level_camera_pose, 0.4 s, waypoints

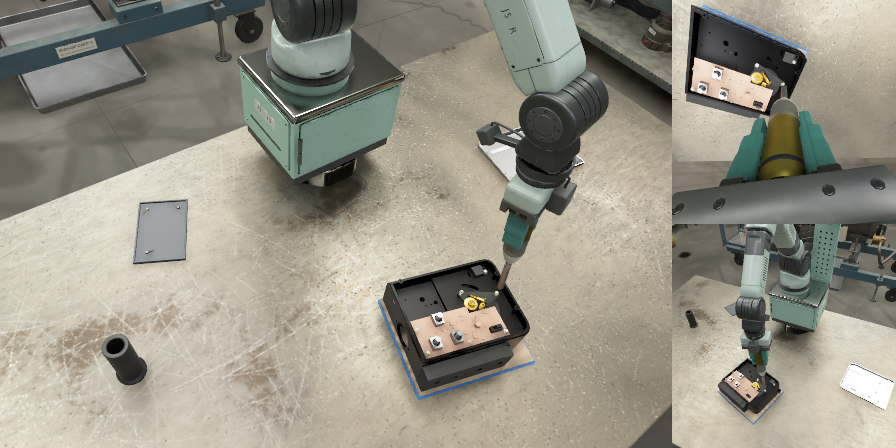R 320 578 443, 15 99 -3, 64 -7 77, 33. Camera 829, 6 80 60, 100 -8 0
R580645361515599497564493577033

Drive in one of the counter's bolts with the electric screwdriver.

R580648361515599497564493577023
